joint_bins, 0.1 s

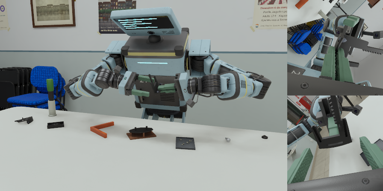R joints 88 29 -60 106 -65 40 -17, 463 72 231, -9 99 -14, 87 1 -50, 85. L joints 83 59 -54 110 146 -53 -132, 458 125 224, -8 -99 -15, 49 -17 85, 3. Torso joints 356. Base. Camera 1408 363 397, -93 -31 -20, -32 95 0

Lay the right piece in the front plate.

129 125 126 126 126 126 129 197 128 128 128 128 128 128 128 0 128 128 128 128
